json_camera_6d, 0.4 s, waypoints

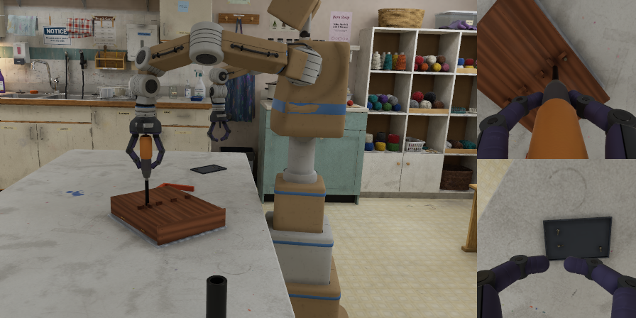R -90 -82 1990, 2 99 17, -78 12 -61, 14, tips 0 -16 130, 0 15 131. L -279 16 1272, -4 97 24, -100 -2 -6, 23, tips 0 19 145, 0 -20 145. Base. Camera 506, 3 -97 -23
{"right": {"position": [-0.090, -0.082, 1.990], "rotation": [0.620, 0.122, -0.775, -0.784, 0.116, -0.609], "gripper": 0.014, "thumb": [0.000, -0.016, 0.130], "index": [0.000, 0.015, 0.131]}, "left": {"position": [-0.279, 0.016, 1.272], "rotation": [0.057, 0.241, -0.969, -0.998, -0.024, -0.064], "gripper": 0.023, "thumb": [0.000, 0.019, 0.145], "index": [0.000, -0.020, 0.145]}, "base": [0.000, 0.000, 0.000]}

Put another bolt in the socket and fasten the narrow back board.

{"right": {"position": [-0.091, -0.082, 1.989], "rotation": [0.620, 0.121, -0.775, -0.784, 0.118, -0.609], "gripper": 0.014, "thumb": [0.000, -0.016, 0.130], "index": [0.000, 0.015, 0.130]}, "left": {"position": [-0.279, 0.025, 1.274], "rotation": [0.054, 0.242, -0.969, -0.998, -0.021, -0.061], "gripper": 0.009, "thumb": [0.000, -0.009, 0.131], "index": [0.000, 0.019, 0.124]}, "base": [0.000, 0.000, -0.001]}
